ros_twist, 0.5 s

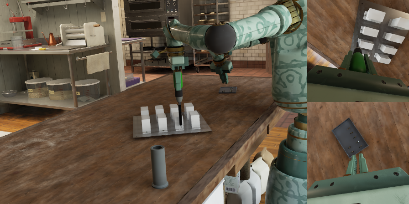R 479 -279 77, -3 -44 -90, -100 9 -1, 9. L 428 371 191, 0 0 -100, 57 -82 0, 34. Base. Camera -202 1546 476, 52 -82 -25, -85 -52 -7

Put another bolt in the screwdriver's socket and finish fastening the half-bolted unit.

right_twist: {linear: {x: 0.006, y: -0.075, z: -0.010}, angular: {x: 0.25, y: -0.08, z: -0.68}}
right_gripper: {position: 0.010}
left_twist: {linear: {x: 0.000, y: 0.000, z: 0.000}, angular: {x: 0.00, y: 0.00, z: 0.00}}
left_gripper: {position: 0.001}
cmd_vel: {linear: {x: 0.000, y: 0.000}, angular: {z: 0.000}}
